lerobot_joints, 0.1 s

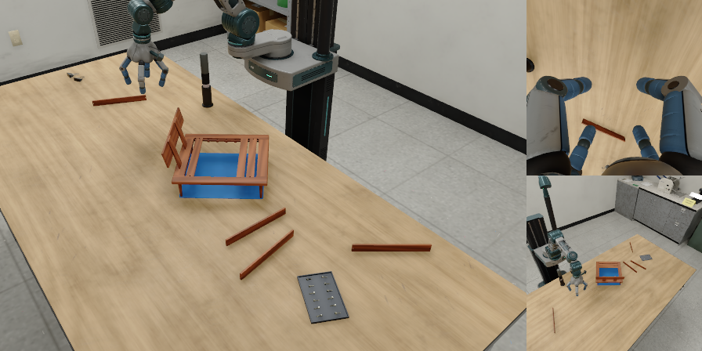R joints 8 -6 23 97 11 57 27, 638 -73 961, 5 -10 -99, 79 -60 10, 98, tips 0 -58 158, 58 0 158, 0 58 158, -58 0 158. Torso joints 590. Base. Camera 1350 1422 1746, -52 -60 -61, -76 65 0
{"j1.pos": 7.7, "j2.pos": -6.2, "j3.pos": 22.9, "j4.pos": 96.5, "j5.pos": 10.6, "j6.pos": 57.1, "j7.pos": 26.8, "grip.pos": 61, "thumb_x.pos": 0.0, "thumb_y.pos": -58.4, "thumb_z.pos": 157.9, "index_x.pos": 57.9, "index_y.pos": 0.0, "index_z.pos": 157.7, "middle_x.pos": 0.0, "middle_y.pos": 58.1, "middle_z.pos": 157.5, "ring_x.pos": -58.0, "ring_y.pos": 0.0, "ring_z.pos": 157.8, "t1.pos": 590.1, "forward.pos": 0.0, "left.pos": 0.0, "turn_left.pos": 0.0}

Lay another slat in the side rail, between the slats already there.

{"j1.pos": 11.4, "j2.pos": -3.1, "j3.pos": 24.8, "j4.pos": 95.8, "j5.pos": 8.6, "j6.pos": 56.0, "j7.pos": 27.8, "grip.pos": 61, "thumb_x.pos": 0.0, "thumb_y.pos": -58.7, "thumb_z.pos": 157.9, "index_x.pos": 58.5, "index_y.pos": 0.0, "index_z.pos": 157.7, "middle_x.pos": 0.0, "middle_y.pos": 58.7, "middle_z.pos": 157.5, "ring_x.pos": -58.6, "ring_y.pos": 0.0, "ring_z.pos": 157.8, "t1.pos": 590.1, "forward.pos": 0.2, "left.pos": 0.0, "turn_left.pos": 0.0}
